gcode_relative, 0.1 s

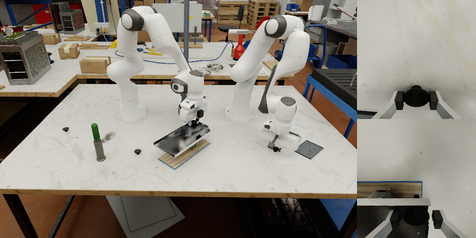R 294 47 110, 0 0 -100, -75 67 0, 49. L 417 484 20, 0 0 -100, -66 -76 0, 37. Camera 1457 -22 805, -86 -1 -51, -2 100 0

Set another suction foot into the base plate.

T1 G91 G1 X0.0 Y0.0 Z1.5
T2 G91 G1 X0.1 Y-0.1 Z0.8 A0.0 B0.0 C0.0 S30.5
